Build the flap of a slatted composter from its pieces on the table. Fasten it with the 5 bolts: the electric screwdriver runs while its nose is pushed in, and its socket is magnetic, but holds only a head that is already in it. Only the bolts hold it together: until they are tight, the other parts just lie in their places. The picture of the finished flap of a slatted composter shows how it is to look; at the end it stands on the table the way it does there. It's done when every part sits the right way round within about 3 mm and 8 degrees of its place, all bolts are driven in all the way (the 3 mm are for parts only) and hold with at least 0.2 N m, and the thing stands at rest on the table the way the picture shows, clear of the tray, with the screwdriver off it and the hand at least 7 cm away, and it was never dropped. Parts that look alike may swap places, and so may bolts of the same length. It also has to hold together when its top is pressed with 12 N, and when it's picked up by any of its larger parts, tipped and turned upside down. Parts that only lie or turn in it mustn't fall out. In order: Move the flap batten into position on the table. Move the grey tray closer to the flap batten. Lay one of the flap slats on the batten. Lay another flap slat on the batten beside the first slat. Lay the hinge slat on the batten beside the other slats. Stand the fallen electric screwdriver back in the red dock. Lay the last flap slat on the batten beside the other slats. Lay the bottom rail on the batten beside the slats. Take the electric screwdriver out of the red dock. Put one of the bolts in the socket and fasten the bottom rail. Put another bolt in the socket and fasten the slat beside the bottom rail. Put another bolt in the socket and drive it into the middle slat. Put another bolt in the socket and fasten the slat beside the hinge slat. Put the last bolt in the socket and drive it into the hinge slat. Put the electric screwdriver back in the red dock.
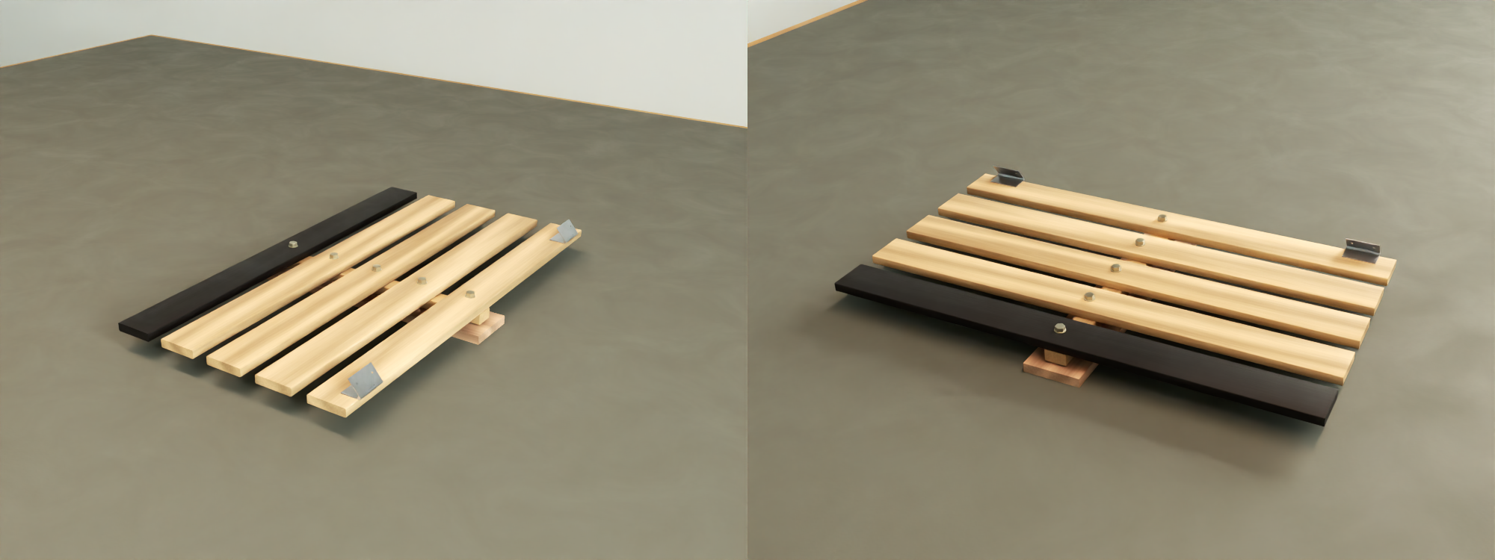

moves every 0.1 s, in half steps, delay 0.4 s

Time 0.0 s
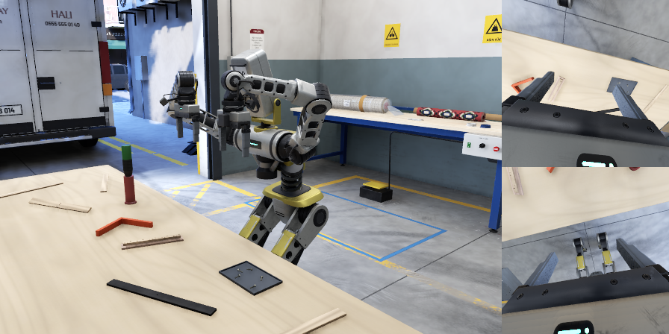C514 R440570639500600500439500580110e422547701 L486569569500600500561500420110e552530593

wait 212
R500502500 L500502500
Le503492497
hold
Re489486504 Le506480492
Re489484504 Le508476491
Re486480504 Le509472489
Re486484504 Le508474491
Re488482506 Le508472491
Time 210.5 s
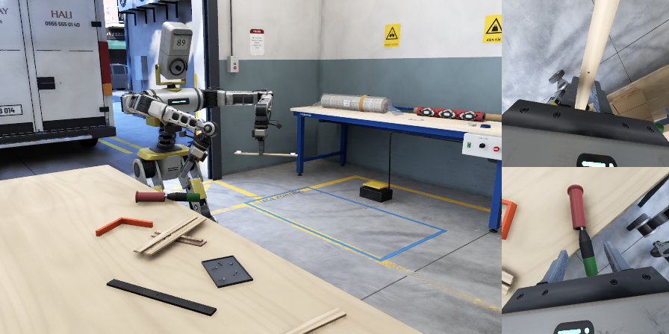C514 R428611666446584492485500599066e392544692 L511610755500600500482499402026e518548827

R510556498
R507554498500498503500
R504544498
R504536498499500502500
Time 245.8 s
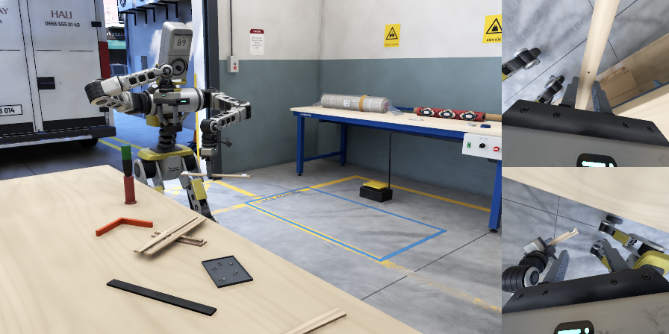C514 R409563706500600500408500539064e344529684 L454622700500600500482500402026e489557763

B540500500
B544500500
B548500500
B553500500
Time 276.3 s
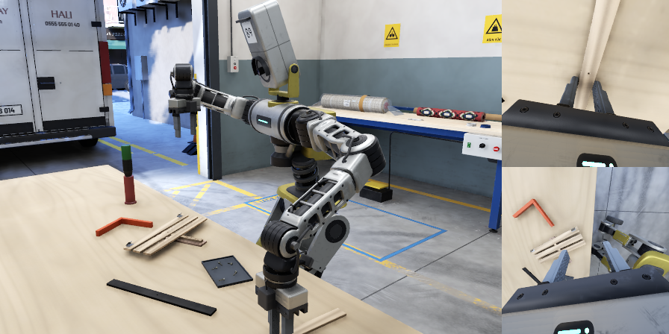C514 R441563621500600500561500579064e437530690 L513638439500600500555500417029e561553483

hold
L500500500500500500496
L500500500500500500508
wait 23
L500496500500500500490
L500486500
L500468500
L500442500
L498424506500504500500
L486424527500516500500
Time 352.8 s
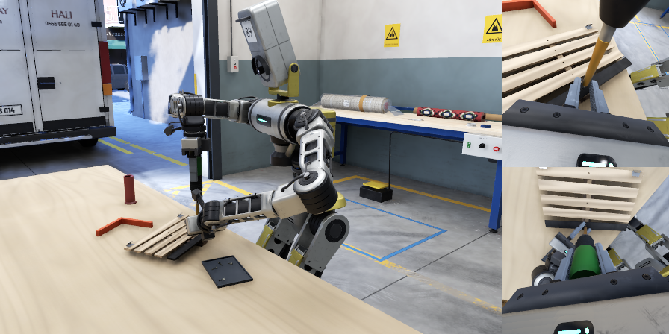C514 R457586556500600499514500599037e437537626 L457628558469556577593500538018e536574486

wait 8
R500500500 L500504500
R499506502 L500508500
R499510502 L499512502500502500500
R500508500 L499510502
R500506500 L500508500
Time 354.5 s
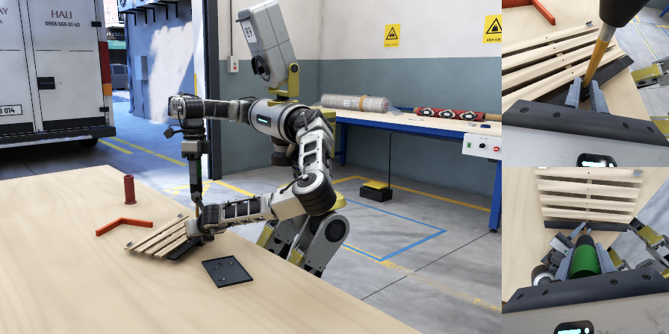C514 R457588556500600499514500599037e436538626 L457631558469556577593500537018e535575487

R499504502
R499508502
R499512502
hold
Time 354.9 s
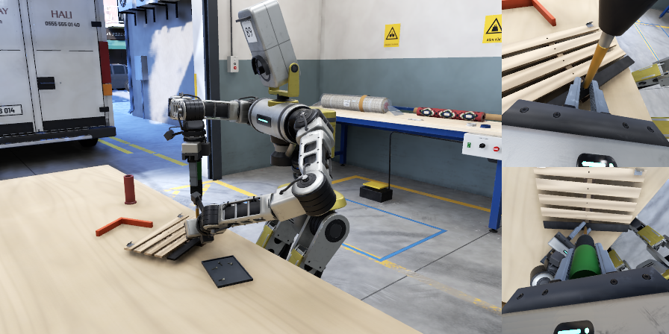C514 R457589556500600499514501599037e436539626 L457631558469555577593500537018e535575487

R498510499
R498506499
R500498500
hold
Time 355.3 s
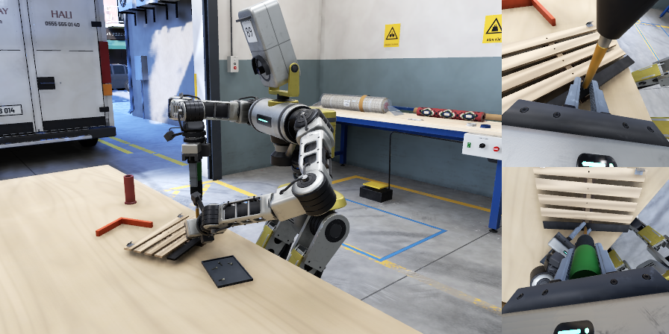C514 R457590557501600499514501599037e436540626 L457631558469555577593500537018e535575487

hold
hold
hold
hold
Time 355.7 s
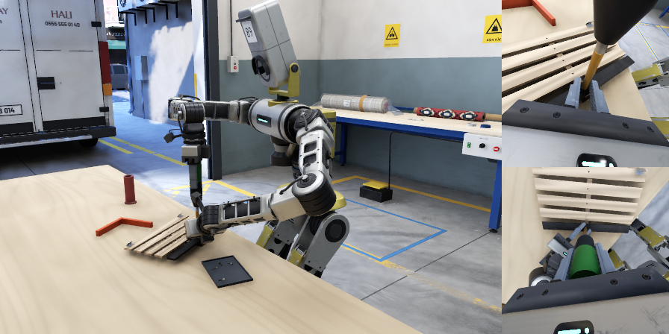C514 R457591557500600499514501599037e436540626 L457631558469555577593500537018e535575487

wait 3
R500504500
R500508500
R500510500
hold
R500508500
R500510500
R498510499
R498510499
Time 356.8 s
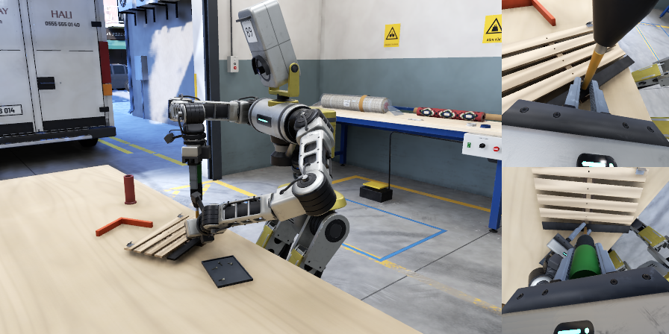C514 R457591557500600499514501599037e436541626 L457631558469555577593500537018e535575487

R500510500
R500512500
hold
hold
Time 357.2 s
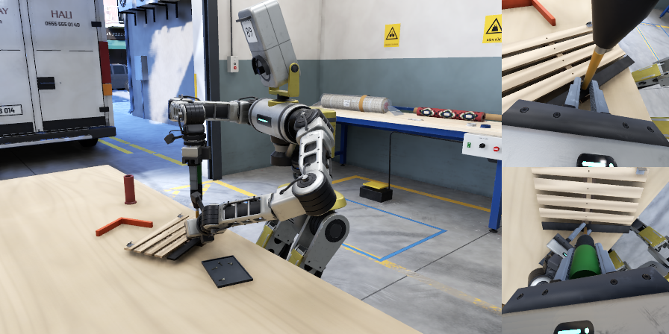C514 R457592557500600499514501599037e436541626 L457631558469555577593500537018e535575487

hold
hold
hold
R500512500
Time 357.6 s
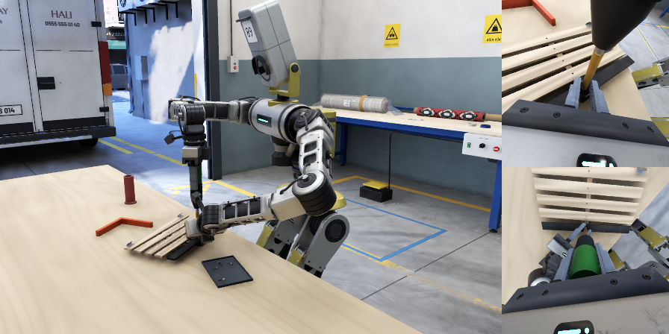C514 R457592557500600499514501599037e436541626 L457631558469555577593500537018e535575487

hold
hold
hold
hold
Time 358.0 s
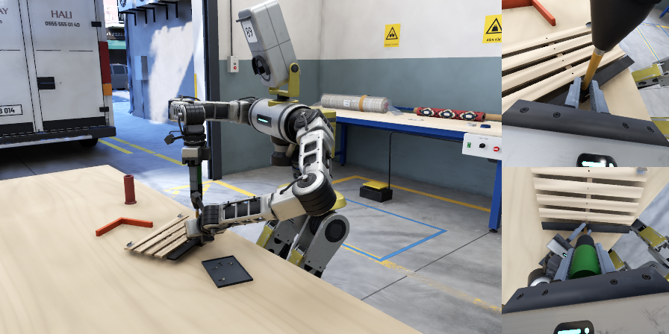C514 R457592557500600499514501599037e436541626 L457631558469555577593500537018e535575487

hold
hold
hold
R498512499
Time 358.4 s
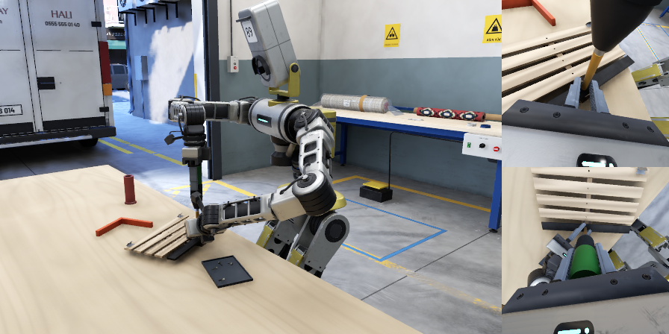C514 R457592557500600499514501599037e436541626 L457631558469555577593500537018e535575487

hold
hold
hold
hold
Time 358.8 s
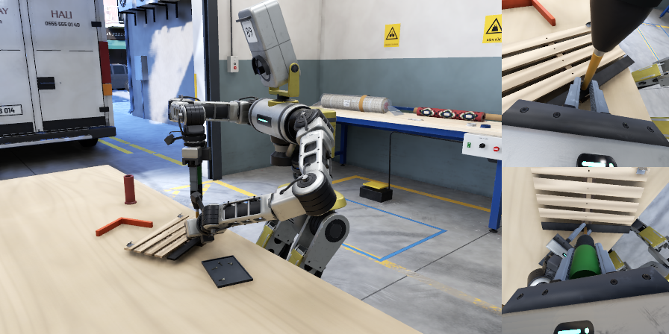C514 R457592557500600499514501599037e436541626 L457631558469555577593500537018e535575487

hold
R500512500
hold
hold
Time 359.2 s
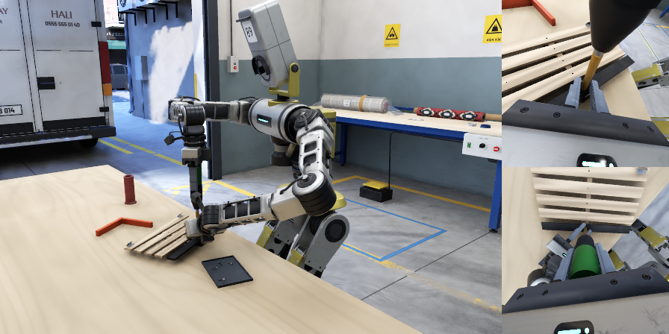C514 R457593557500600500514500599037e436541626 L457631558469555577593500537018e535575487

hold
hold
hold
hold
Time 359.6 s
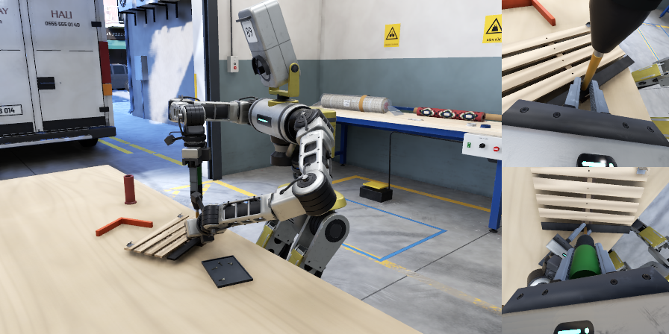C514 R457593557500600499514501599037e436541626 L457631558469555577593500537018e535575487

R500512500
hold
hold
R498512499
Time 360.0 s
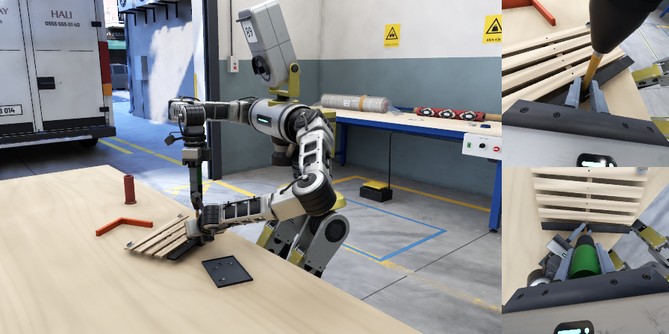C514 R457593557500600499514501599037e436541626 L457631558469555577593500537018e535575487

hold
hold
hold
hold
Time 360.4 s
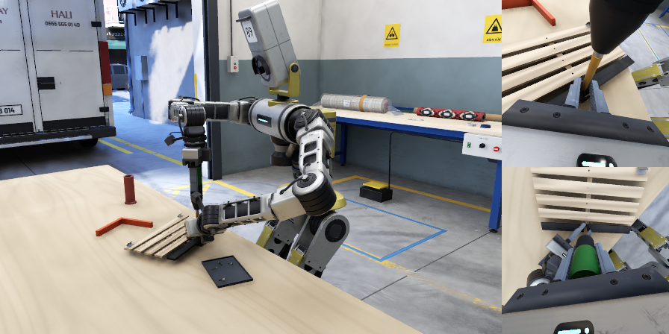C514 R457593557500600499514501599037e436541626 L457631558469555577593500537018e535575487

Re518654484
hold
hold
hold
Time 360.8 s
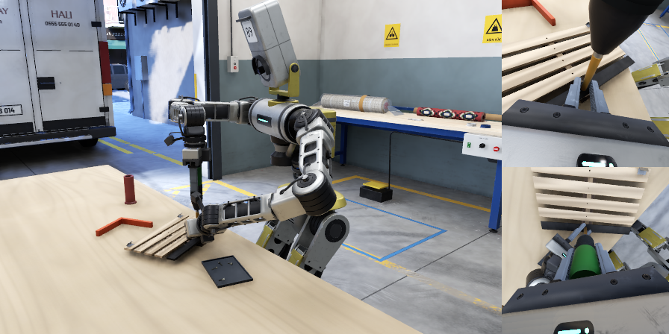C514 R457593556500600500513500599037e436541626 L457631558469555577593500537018e535575487

R499512502
hold
hold
hold
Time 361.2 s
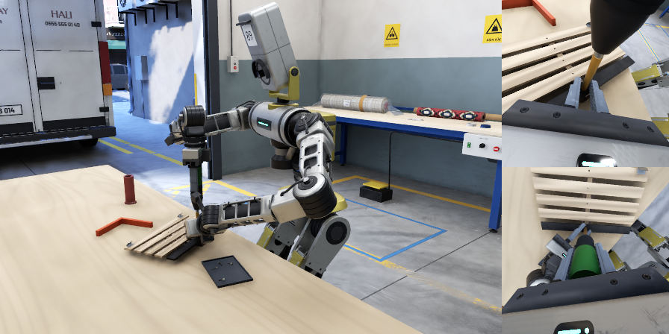C514 R457593556500600500514500599037e438560623 L457631558469555577593500537018e536577486

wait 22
R499504502
R499492502e495478503
R499478502e493458505
R498466499e495448503
R500456500e497446500 L505502494
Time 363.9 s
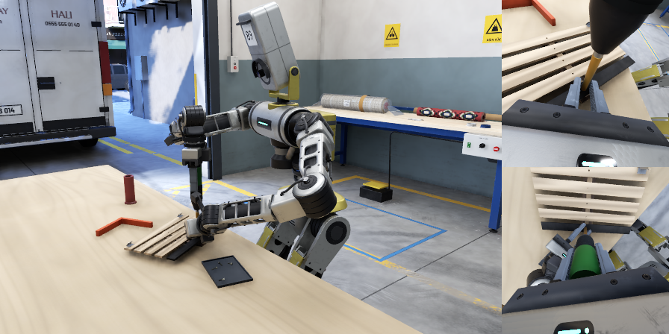C514 R457593557500600499514501599037e438560623 L457631558469555577593500537018e535576486

R501466498 L510492482
R498476499e500472500 L513476465
R502488501 L519464454498500499500e535474485
R492492506e495486509 L522466448491496495503
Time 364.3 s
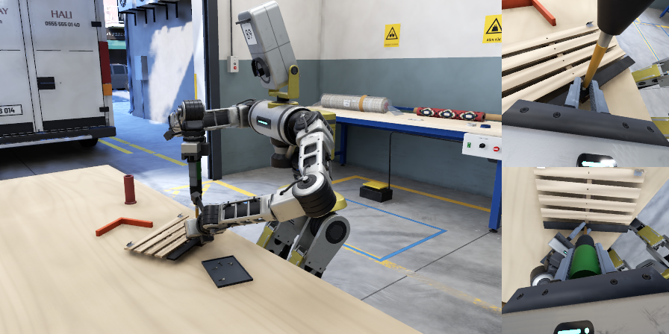C514 R457588557500600499514500599037e437553624 L457631558469555577593500537018e535576487

R480494515e489476522 L525482451480494489500e531466487
R463486527e483460540 L526496452470492483495
R447486542e481464554 L533516450461488476500e515474491
R434476549 L534518443452486471500
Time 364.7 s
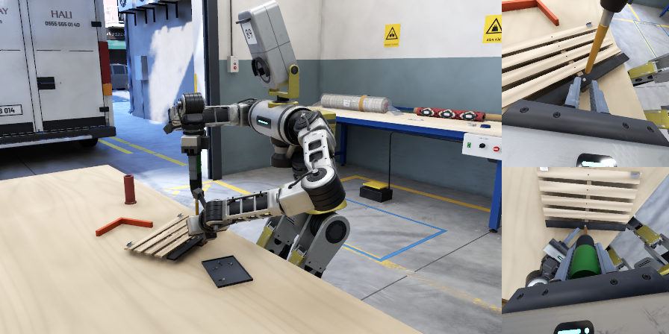C514 R457584557501600500514500599037e437548624 L460626550469557576593500538018e540572485

R429478553 L543528437444484465500
R423474553 L540522435443482466496
R420478556e489478561 L539522436447482470500
R419476555e493466559 L533518444455486473500
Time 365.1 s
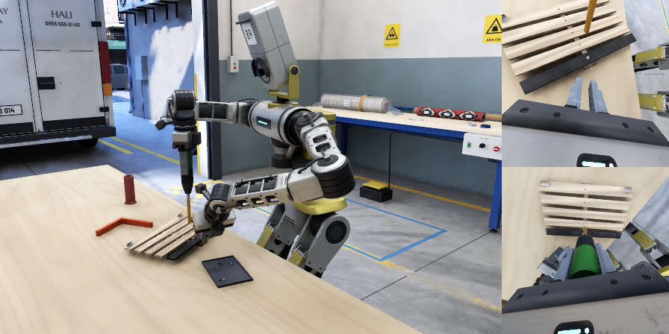C514 R448582564500600499514501599037e434541632 L466626539474577558589497545015e545563482

R420474554 L528512456462490477500
R424474552 L519508467470492483500
R427476549 L513506477480494489500
R440478539 L507502485488496493500
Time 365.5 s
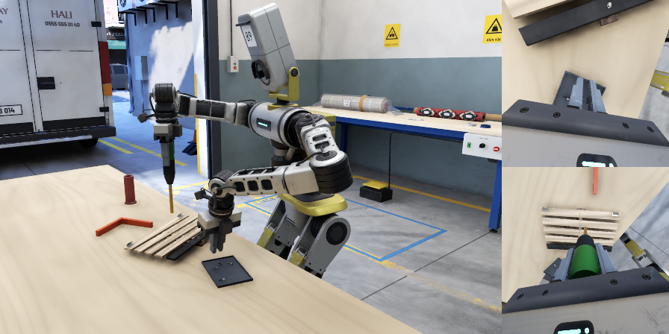C514 R432577575501600499514500599037e430539645 L475630525489597520582497557011e544561482

R459484528 L504502493
R476490517
hold
L502500501
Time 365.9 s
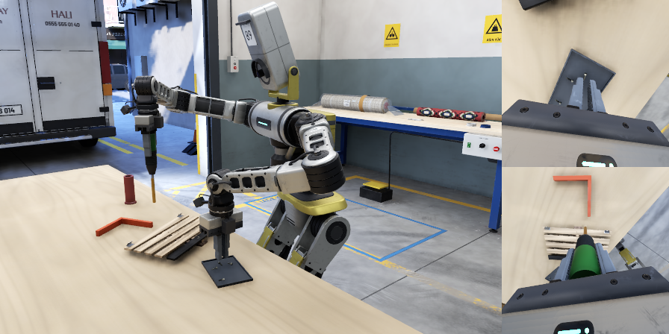C514 R416572586501600499514501599037e430536654 L478632519499600501579500562011e539561482

hold
hold
hold
hold
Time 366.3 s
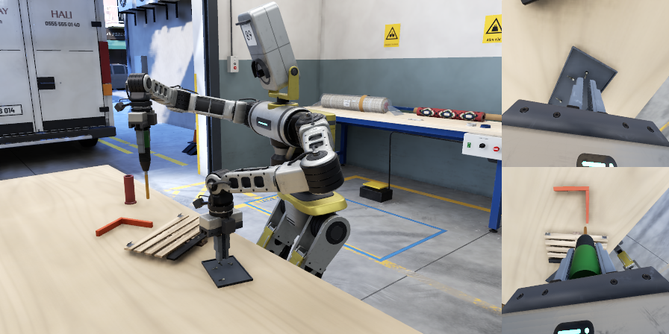C514 R412571589500600500514500599037e430535657 L478632518500600500578500562011e539561482

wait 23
L500510500
L501518498
L501520498
L500516500
L500514500
L498512499
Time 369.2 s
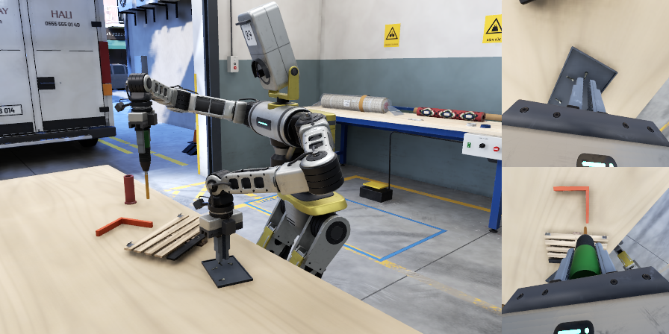C514 R412571589500600500514500599037e430535656 L478633519500600500578500562011e539561482

L498508499
L500504500
hold
R500498500
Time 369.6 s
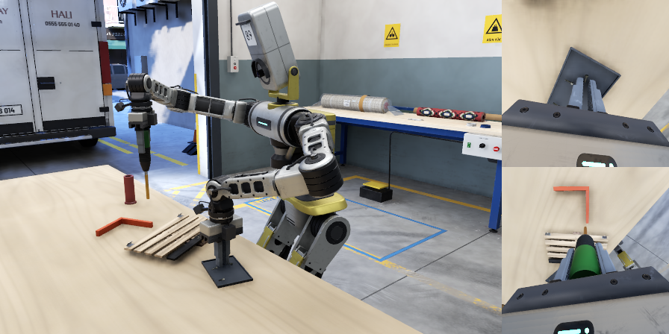C514 R412571589500600500514500599037e430535656 L479637518500600500579500562011e538563482

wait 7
L500504500500500500490
hold
hold
hold
hold
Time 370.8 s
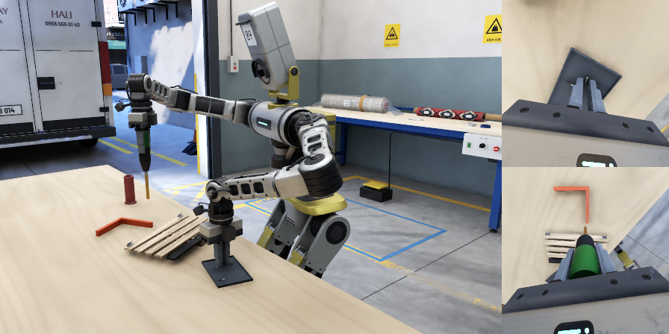C514 R412571589500600500514500599037e430535657 L478637518500600500579500562011e538563482

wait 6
L500502500
L500488500
L497472503502500501500
L481464520511502506500
L460466540521504512500
L439476559532506518500
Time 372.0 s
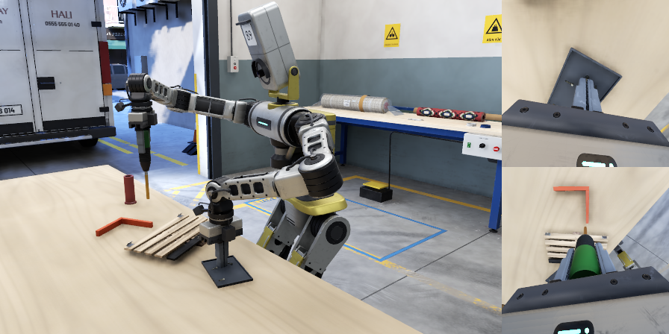C514 R412571589500600500514500599037e430535657 L478637518500600500579500562002e538563482

L426486572538508523500
L422492581542508524500
L420492582542508524500e464522509
L422492583543508527500
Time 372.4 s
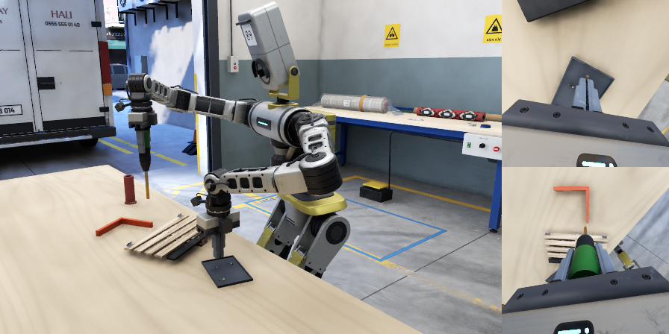C514 R412571589500600500514500599037e430535656 L474631522496600507579499561002e537562482

L425492583543508527500
L426492579543508527500
L424490577543508527500
L424488577542508524500
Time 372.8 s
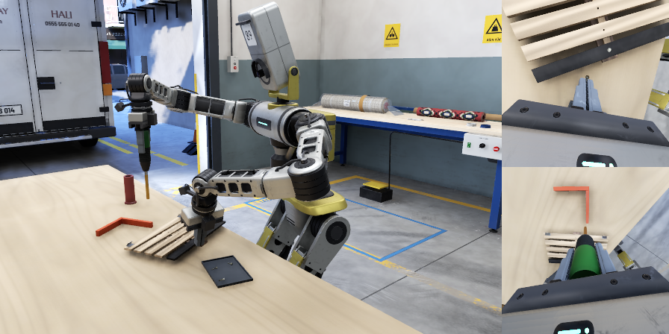C514 R412571589500600500514500599037e430535656 L458628539482591536583495555002e530566484

L426486579542508524500
L427484577543506527500
L425484576543506527500
L426484572539506524500
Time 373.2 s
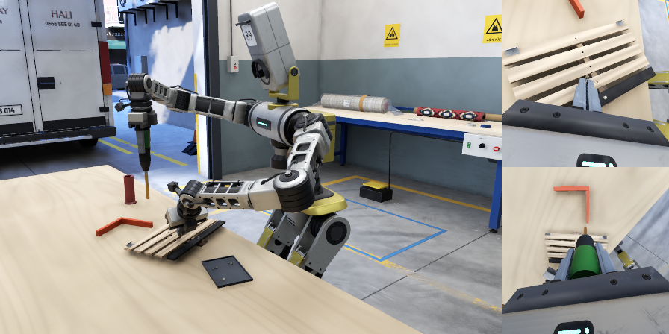C514 R412571589500600500514500599037e430535656 L442626556469571563587495548002e523575489

L433486567536506522500
L446490559529506516500
L459492554520504511500
L472494544509502508500e470506540
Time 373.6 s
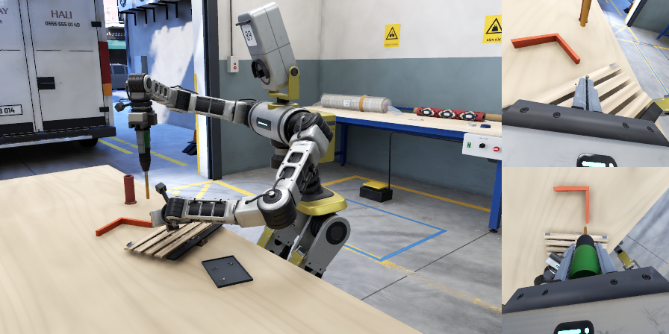C514 R412571589500600500514500599037e430535656 L426623572463542583591497542002e513590501

L482496535505500504500
L490496518
L496498507
hold
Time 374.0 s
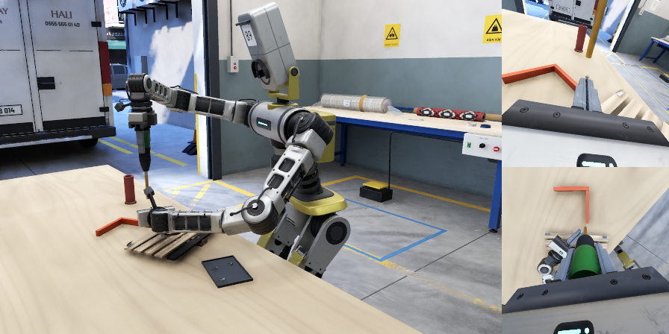C514 R412571589500600500514500599037e430535656 L414621585464519591593499537002e504599517

L502500501
hold
hold
hold
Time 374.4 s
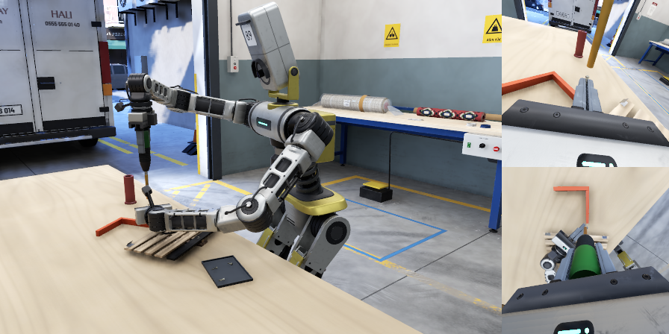C514 R412571589500600500514500599037e430535656 L412620590463516592593500537002e501599521

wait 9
R500498500
R500508503
R499520504
R499520504e498504509
R500512503
R502502501
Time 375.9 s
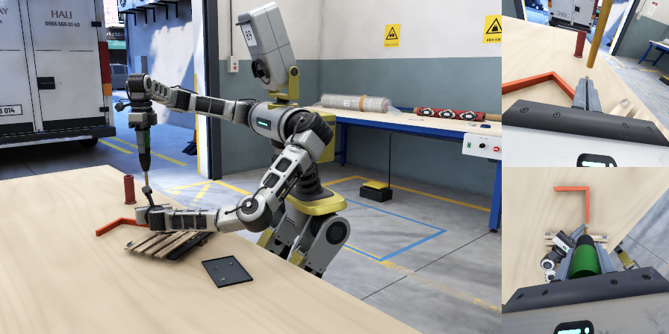C514 R412571589500600500514500599037e430535656 L412620590463516592593500537002e501600521

R502502501
R500500500500506500500
R502500501500516500500
R502500501500538500500
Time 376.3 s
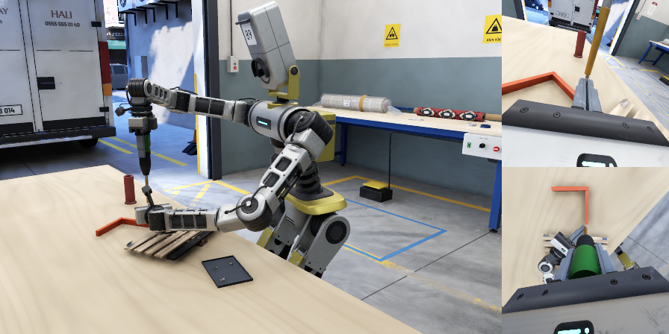C514 R411575590500600500514500599037e429536658 L412620590463516592593500537002e501599521

R500500500500560500500
R500500500500576500500
R500500497500584500500e503492500
R501498498500568500500
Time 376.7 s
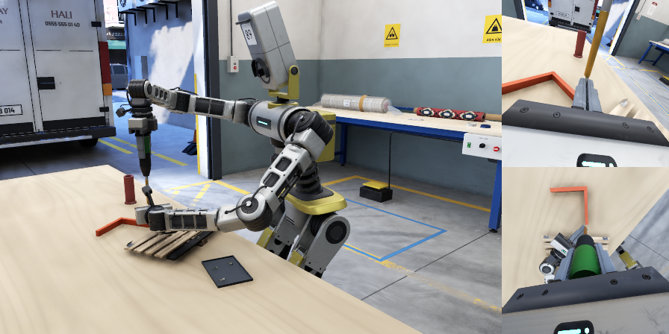C514 R412575590500600500519500598037e429537658 L412620590463516592593500537002e501599521

R501498498500540500500 L500496500
R503498500500492500500
R503500500500448500500
R503500500500422500500
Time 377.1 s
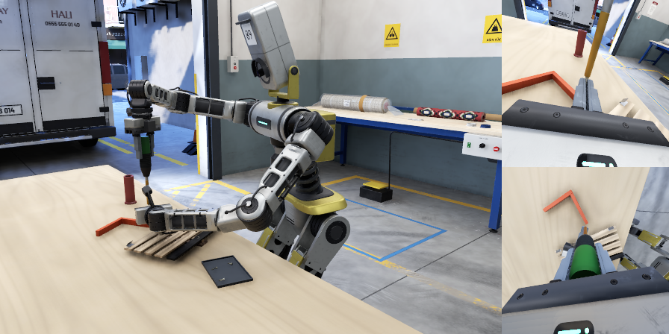C514 R411576590500600499565500576037e429536658 L412620590463517592593500537002e501599521

R502500501500412500500
R500500500500410500500e500500500
R500500500500410500500
R498498499500410500500
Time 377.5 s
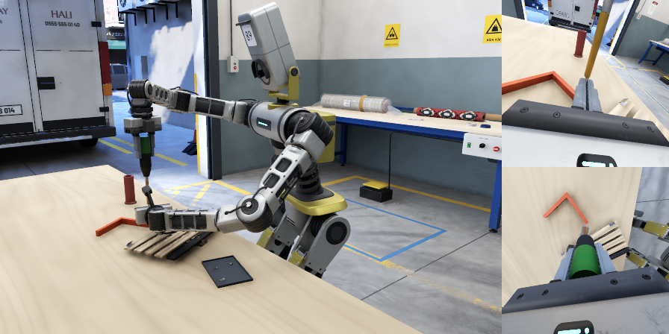C514 R412576590500600499565501576037e429536658 L412620590463517592593500537002e501600520

R498498499500410500500
R498498499500418500500
R501498498500430500500
R500498500500476500500e500496500
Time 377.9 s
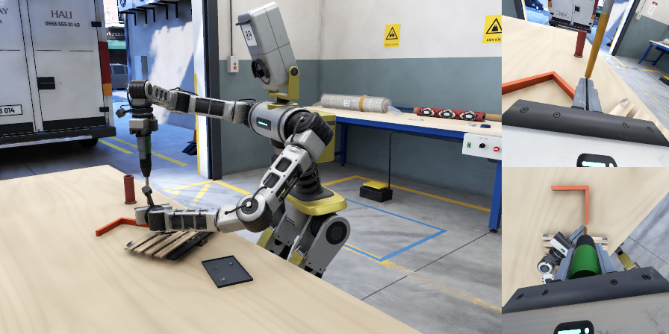C514 R412576590500600500505500600037e429537658 L412620590463516592593500537002e501599521

R500498500500530500500
R500498500500566500500
R500500500500578500500
R500498500499574502500e502494504
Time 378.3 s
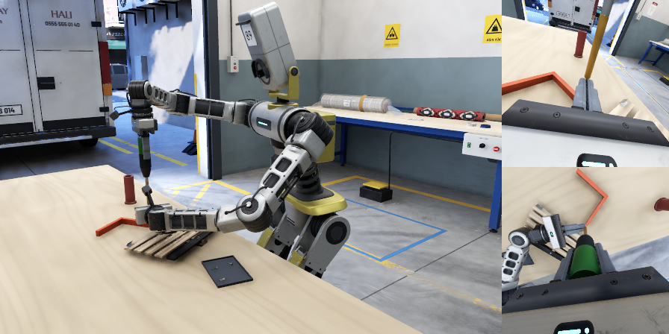C514 R412576589501600500448500586037e429539657 L412620590463516592593500537001e501599521

R500498500499564502500
R500496500500540500500
R500496500500516500500
R500498500
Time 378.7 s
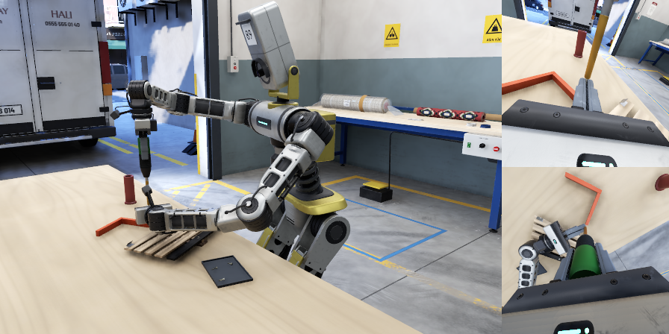C514 R412576589501600500483500598037e429538657 L412620590463516592593500537002e501599521

hold
hold
hold
hold
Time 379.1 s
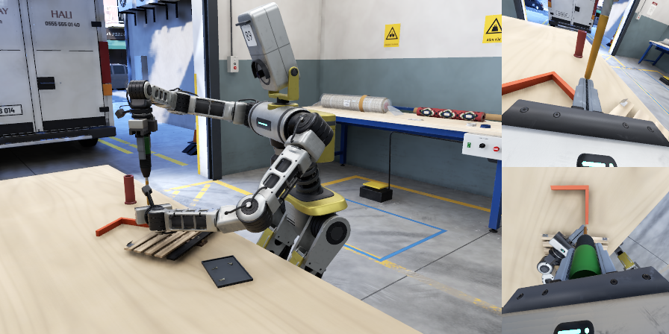C514 R412576589501600500514500599037e429538658 L412620590463516592593500537002e501600520

hold
hold
hold
hold
hold
L500500500500500500516
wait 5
